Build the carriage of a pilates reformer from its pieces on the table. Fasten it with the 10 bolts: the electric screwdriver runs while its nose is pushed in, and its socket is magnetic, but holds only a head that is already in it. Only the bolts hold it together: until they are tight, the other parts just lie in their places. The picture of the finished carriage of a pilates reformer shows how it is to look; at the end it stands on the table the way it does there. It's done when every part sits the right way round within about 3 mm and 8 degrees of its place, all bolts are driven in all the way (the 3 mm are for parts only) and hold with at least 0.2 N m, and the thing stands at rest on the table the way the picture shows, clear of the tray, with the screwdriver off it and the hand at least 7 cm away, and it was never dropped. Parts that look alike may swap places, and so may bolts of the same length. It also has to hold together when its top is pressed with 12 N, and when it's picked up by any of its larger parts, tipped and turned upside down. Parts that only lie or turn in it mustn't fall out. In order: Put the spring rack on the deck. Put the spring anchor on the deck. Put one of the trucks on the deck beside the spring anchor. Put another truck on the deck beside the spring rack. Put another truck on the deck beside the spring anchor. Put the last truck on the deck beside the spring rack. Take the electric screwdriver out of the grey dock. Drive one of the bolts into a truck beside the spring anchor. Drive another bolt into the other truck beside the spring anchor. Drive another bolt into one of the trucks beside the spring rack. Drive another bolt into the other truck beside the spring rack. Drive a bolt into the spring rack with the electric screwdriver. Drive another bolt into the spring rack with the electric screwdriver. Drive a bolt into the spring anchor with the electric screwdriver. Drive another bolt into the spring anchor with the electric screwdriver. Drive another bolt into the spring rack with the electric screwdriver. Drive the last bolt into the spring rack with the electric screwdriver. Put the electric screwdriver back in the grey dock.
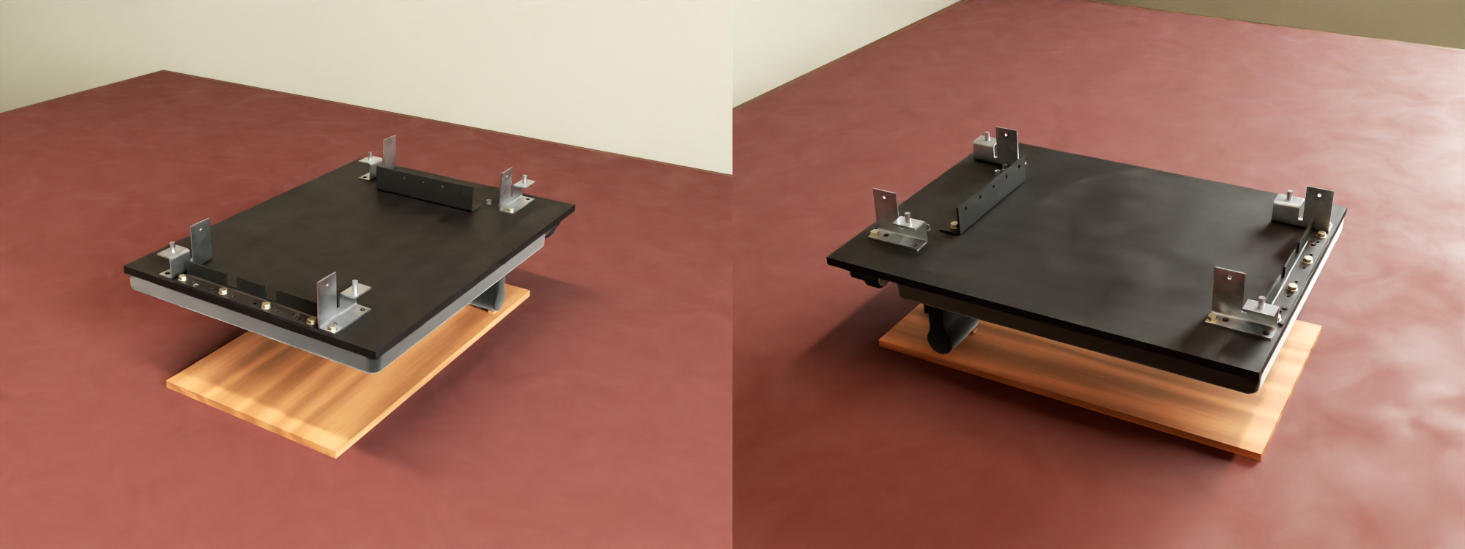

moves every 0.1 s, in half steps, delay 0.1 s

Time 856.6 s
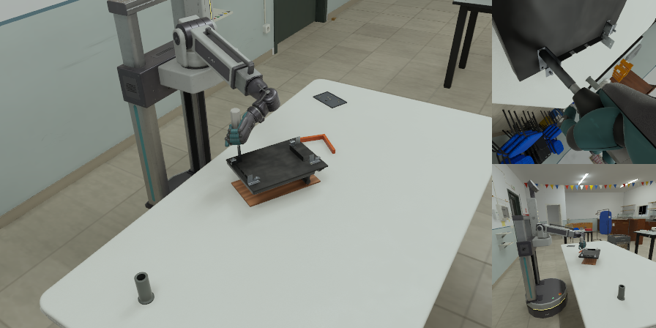C534 R463720620402520498510541409000t536566601i519531573m506529574r491526569l479527569e495690664

hold
hold
R502506499
hold
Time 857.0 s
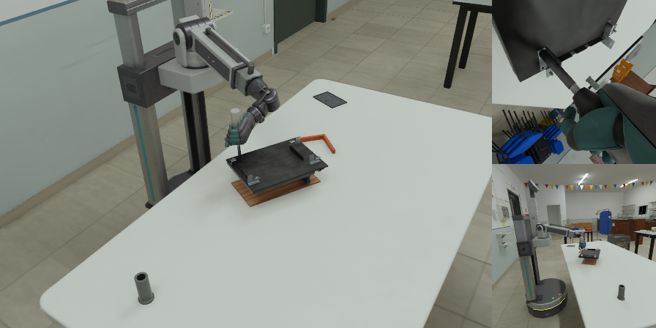C534 R463720620402520498510541410000t536566601i519531573m506529574r492526569l479527569e495690664

Ri501499491
hold
hold
R502506499r500503483
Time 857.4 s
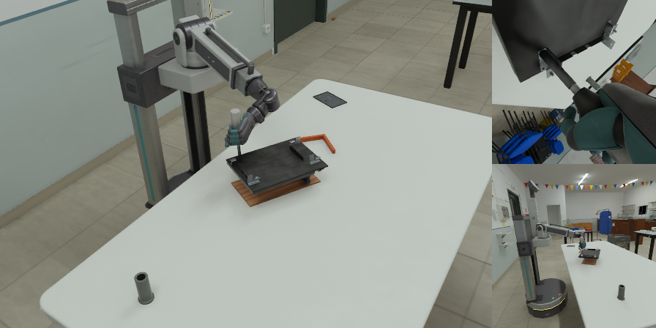C534 R463720620402520498510541409000t536566601i519531574m506529574r492526569l479527569e495690664

hold
hold
hold
R503506498
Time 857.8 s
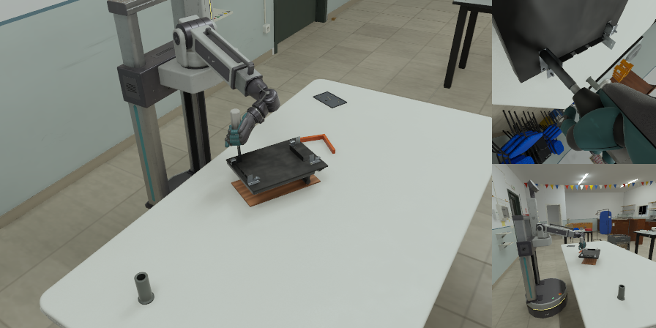C534 R463721620402520498510541409000t536566601i519531574m506529574r492526569l479527569e495690664

hold
Rt497505498
hold
hold
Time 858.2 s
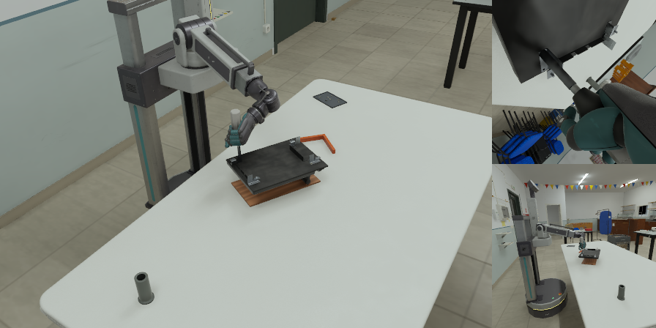C534 R463721620402520498510541410000t536566601i519531574m506529574r492526569l479527569e495691664

R502506499m499500498
hold
hold
Rm500500498l504501485
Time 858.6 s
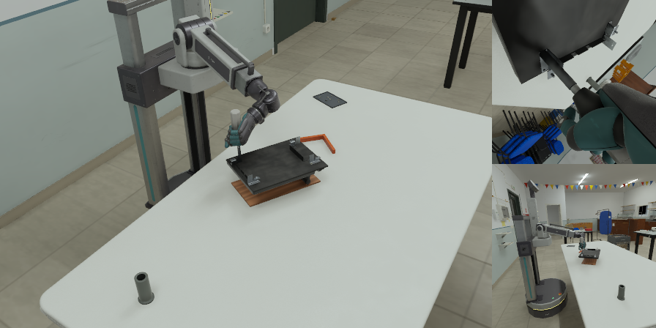C534 R463721620402520498511541410000t536565602i519532574m505529574r492526569l479527569e495691664

R502506499
Rt498506496i501499490l503501485
Rm501500498l504501485
hold
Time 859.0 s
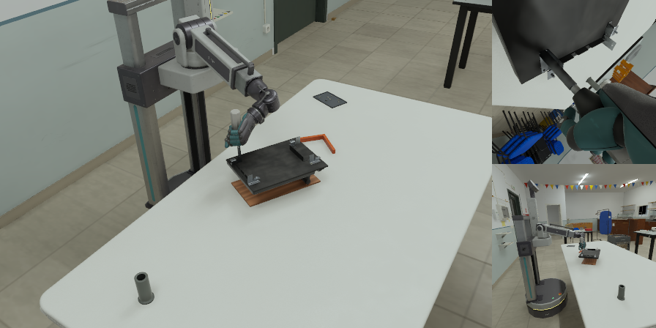C534 R463721620402520498511541409000t536565602i519531574m505529574r492526569l479527569e495691664

hold
hold
hold
hold
hold
Rl503501485
hold
hold
hold
hold
Rm500499498
hold
hold
hold
Ri500499490m500500498
hold
hold
hold
hold
Ri501499490
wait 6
Rm501501498
R502502499
R502500499
R503498498m500500498
